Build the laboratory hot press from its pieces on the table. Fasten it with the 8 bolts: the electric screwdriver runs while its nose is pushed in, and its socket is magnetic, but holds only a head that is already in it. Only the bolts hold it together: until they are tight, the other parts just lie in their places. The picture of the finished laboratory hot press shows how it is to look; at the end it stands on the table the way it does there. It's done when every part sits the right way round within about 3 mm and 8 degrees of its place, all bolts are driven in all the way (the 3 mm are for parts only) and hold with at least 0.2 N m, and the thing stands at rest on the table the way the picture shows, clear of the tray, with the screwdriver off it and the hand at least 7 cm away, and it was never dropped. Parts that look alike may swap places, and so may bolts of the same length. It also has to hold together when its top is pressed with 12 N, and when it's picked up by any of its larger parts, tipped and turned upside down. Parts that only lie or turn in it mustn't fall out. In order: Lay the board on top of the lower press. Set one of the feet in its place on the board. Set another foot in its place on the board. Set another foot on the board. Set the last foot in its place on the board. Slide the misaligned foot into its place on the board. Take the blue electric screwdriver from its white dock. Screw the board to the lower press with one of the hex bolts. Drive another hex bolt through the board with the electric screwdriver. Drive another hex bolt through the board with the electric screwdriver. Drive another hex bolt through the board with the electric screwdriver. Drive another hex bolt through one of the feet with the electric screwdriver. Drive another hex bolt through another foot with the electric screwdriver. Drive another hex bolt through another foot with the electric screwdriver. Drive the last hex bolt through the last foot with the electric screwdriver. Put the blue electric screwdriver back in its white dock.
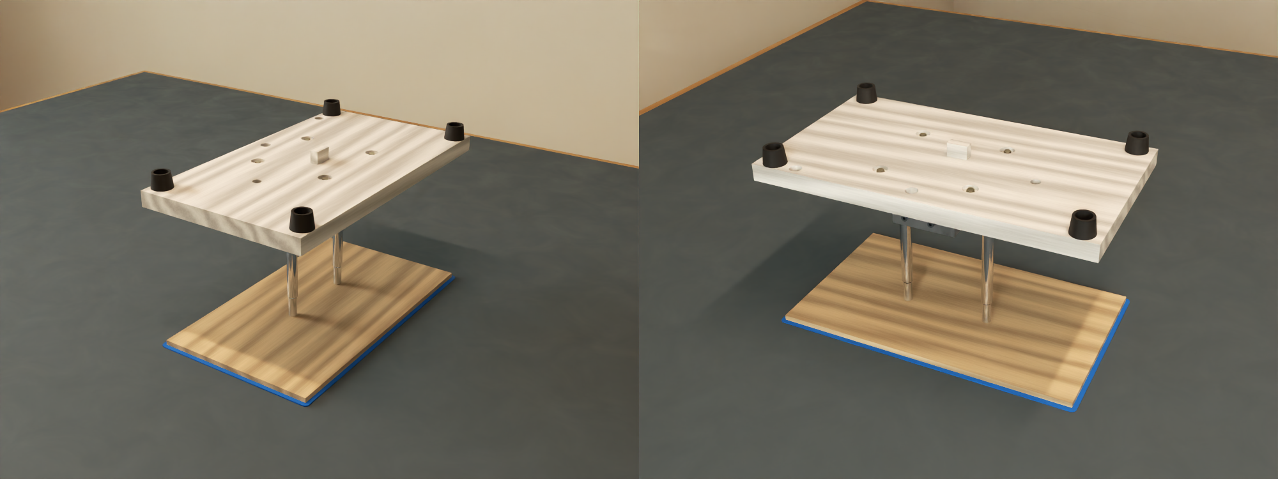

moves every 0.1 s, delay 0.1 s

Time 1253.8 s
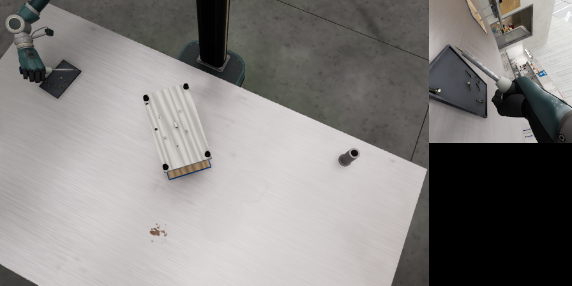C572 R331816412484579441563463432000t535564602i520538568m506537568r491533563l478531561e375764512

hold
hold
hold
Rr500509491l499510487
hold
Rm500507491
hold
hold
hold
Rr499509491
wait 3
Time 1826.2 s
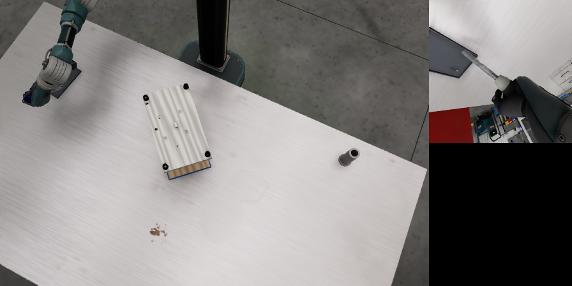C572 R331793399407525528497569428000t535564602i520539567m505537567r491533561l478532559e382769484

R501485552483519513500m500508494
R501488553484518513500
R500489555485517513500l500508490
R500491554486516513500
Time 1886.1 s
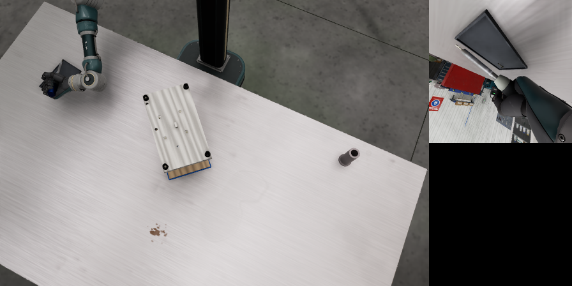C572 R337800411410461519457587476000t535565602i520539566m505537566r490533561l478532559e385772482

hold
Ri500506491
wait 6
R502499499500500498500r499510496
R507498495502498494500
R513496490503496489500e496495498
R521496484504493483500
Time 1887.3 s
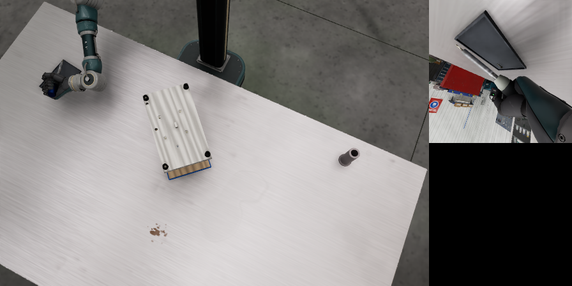C572 R338800410408466516462590477000t535565602i520539566m505537566r491533561l478532559e384771481

R527497479506490479500
R535498475506487476500
R541499473506486474500
R545499472505485474500
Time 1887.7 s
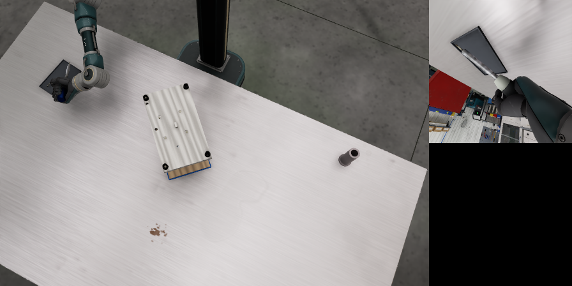C572 R350800400400495500495598481000t535565602i520539566m505537566r491533561l478532559e384770479

R546497473504484476500
R547493476502483478500
R548489478501483479500r499510497
R548485480501483480500
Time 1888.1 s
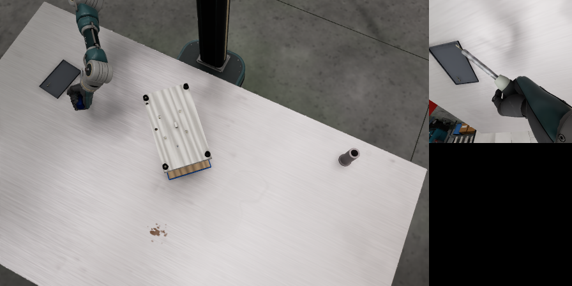C572 R369800388407528477531594489000t535565602i520539566m505537566r491533561l478532559e386769475

R549483481500483481500
R549482484499484482500
R549480485499484483500
R548477487498484484500
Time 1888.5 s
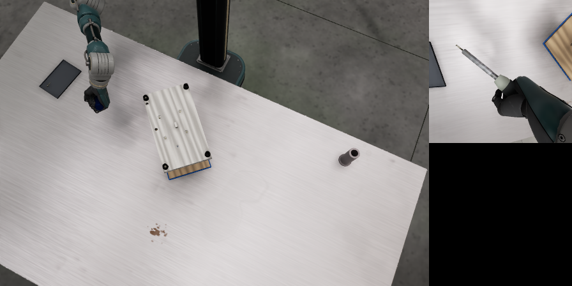C572 R390794379425550457556583499000t535565602i520539566m505537566r491534563l478532559e388769470

R548475488497485484500r499509495
R547474490497485485500
R546473491497485485500
R545471492496485486500m500508494
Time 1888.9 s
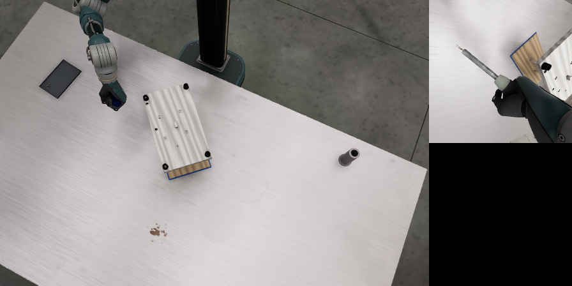C572 R410785374449561440571569510000t535565602i520539566m505537566r491534562l478532559e391768465

R544469492495486486500
R544469494495486486500r499509494
R545469496494485486500
R545469499494485486500i501505490m499508494
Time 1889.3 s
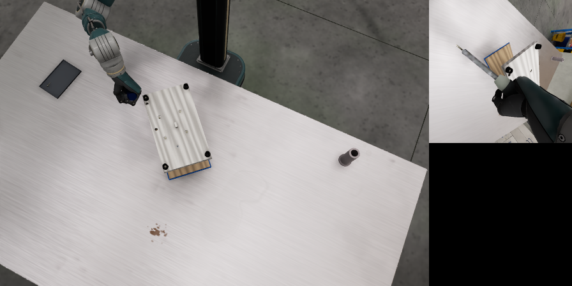C572 R429773370475564427581555521000t535565602i520539566m506537566r491534562l478532559e395767459

R544468501494485486500
R543467501493486486500
R542467502492486486500e517503488
R542466504492486486500e510499491
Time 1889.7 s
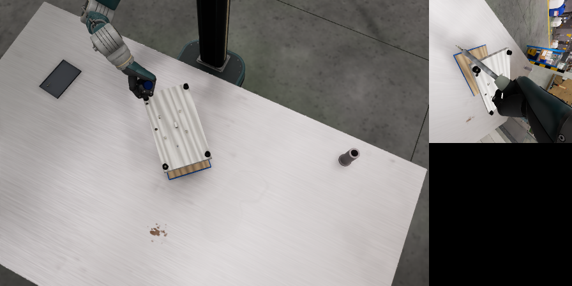C572 R448759369504558419585541534000t535565602i521539566m505537566r491533561l478532559e401768454

R543467508491485486500i500505490e505497493
R543470511490485485500m500508495r498509496e500497498
R543475514489485483500e503505502
R539483517489484482500e502511508
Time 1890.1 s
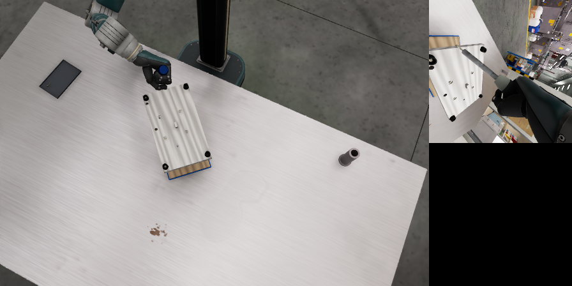C572 R467746372532543415584529546000t535565602i520539566m505537566r491533561l478532559e403768453

R536493519489484482500e505518513
R528502517490487484500
R522508515492490487500
R515509512494493491500i499506491e509518515
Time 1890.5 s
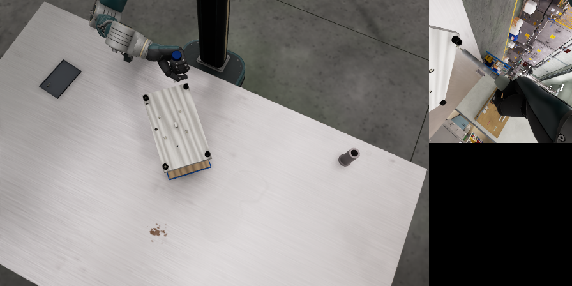C572 R481743379556519420579517559000t535565602i520539566m505537566r490533561l478532559e407777459

R510507509496496494500
R505504505
R503502502500499500500
hold
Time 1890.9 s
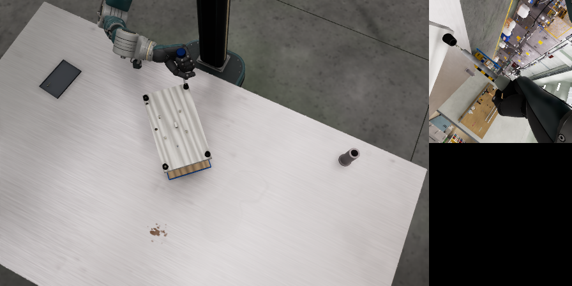C572 R485745383562510422577515562000t535565602i520539566m505537566r490533561l478532559e408780463

R501500500
R501499501r499510497
Ri500506491
hold
hold
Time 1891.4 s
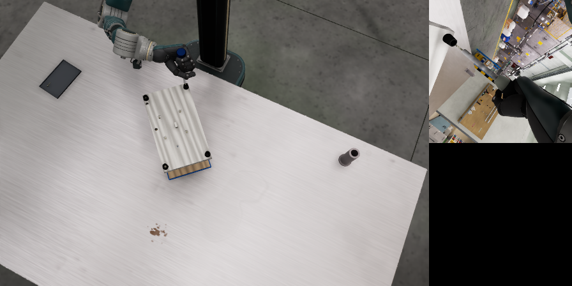C572 R485745383562510422576515563000t535565602i520539566m505537566r491534563l478532559e408780463

Ri501505491
Rr499509495l500507491
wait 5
Rr499509494
hold
Ri500506491
hold
hold
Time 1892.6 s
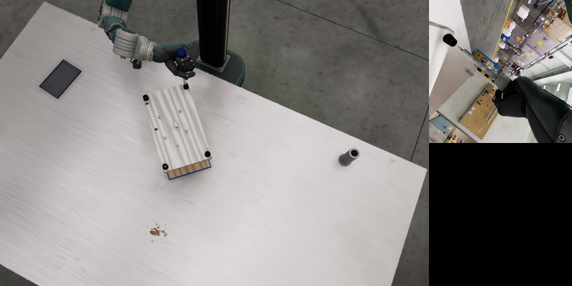C572 R485745382562510422576515563000t535565602i520539566m505537566r491533561l478533559e408780463

hold
hold
hold
Rl500507490
hold
hold
Rr498509496
hold
Rl501507490
hold
hold
Ri499506491
hold
hold
hold
Ri500506491
Rl500507490
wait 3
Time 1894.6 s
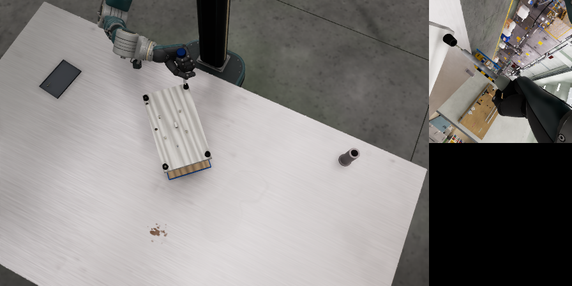C572 R485745382562510422576515563000t535565602i520539566m505537566r490533561l478533559e408780463

Ri501506491
Rr499510496
hold
hold
hold
Rr499509495
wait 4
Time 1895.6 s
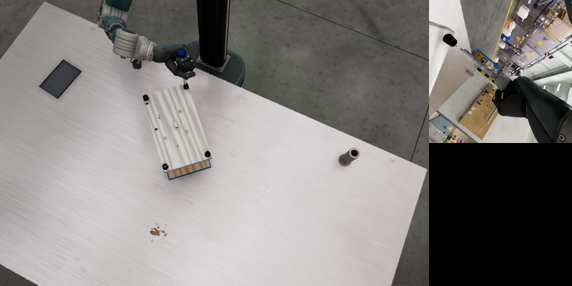C572 R485745382562510422576515563000t535565602i520539566m505537566r491534562l478533558e408780463

hold
Rr499509494
hold
Rm500509495
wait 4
Rr499509495
hold
hold
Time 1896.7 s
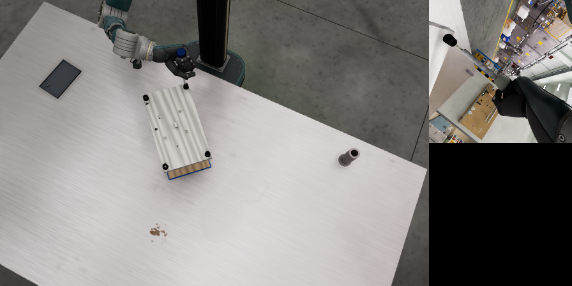C572 R485745382562510422576515563000t535565602i520539566m506537566r491533561l478533558e408780463

Ri500506491
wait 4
Rr498509496
hold
Rm499508494
hold
hold
hold
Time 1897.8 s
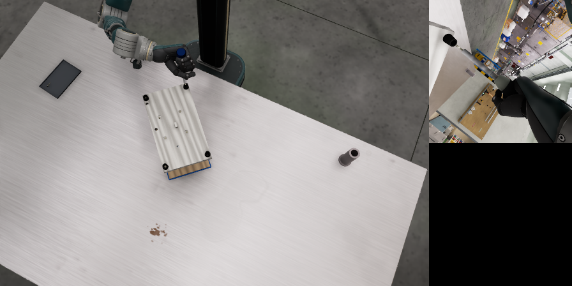C572 R485745382562510422576515563000t535565602i520539566m505537566r490533561l478533558e408780463

hold
hold
hold
Rl501507490
hold
Rm500508495
Rr499510496
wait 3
Rr499509495
hold
Rl500507490
hold
Ri499505491
hold
Rr499509494
hold
hold
